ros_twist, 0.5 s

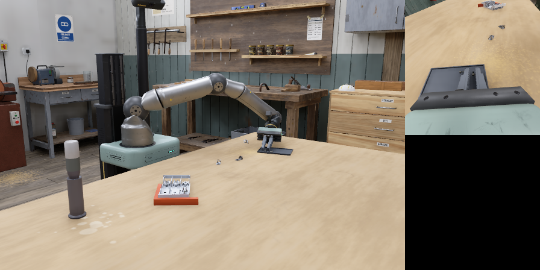R 516 346 17, 26 -84 -47, -95 -30 0, 14. Base. Camera 1265 -1087 430, -60 77 -22, 79 61 0

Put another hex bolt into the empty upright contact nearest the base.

twist: {linear: {x: 0.000, y: 0.000, z: 0.000}, angular: {x: 0.00, y: 0.00, z: 0.00}}
gripper: {position: 0.008}
cmd_vel: {linear: {x: 0.000, y: 0.000}, angular: {z: 0.000}}
